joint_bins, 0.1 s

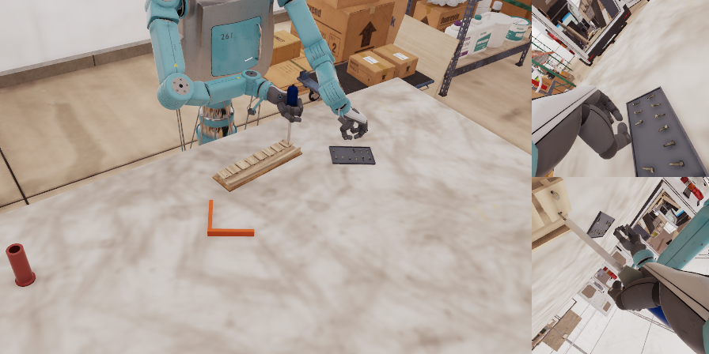R joints 60 21 -97 111 -39 -77 6, 513 -11 173, 94 -33 -5, 33 94 -2, 0, tips 37 63 103, 19 34 73, 6 33 72. L joints 52 7 -43 66 -3 -109 104, 569 206 43, 0 -1 -100, -21 -98 1, 0, tips 18 -36 106, 19 -58 108, 6 -44 74. Torso joints 291. Base. Camera 1548 -922 1060, -61 47 -64, 57 82 6

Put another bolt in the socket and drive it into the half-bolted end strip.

128 128 128 128 129 128 127 0 128 128 128 128 128 128 128 128 128 128 128 128 128 128 128 128 0 128 128 128 128 128 128 128 128 128 128 128 128 128
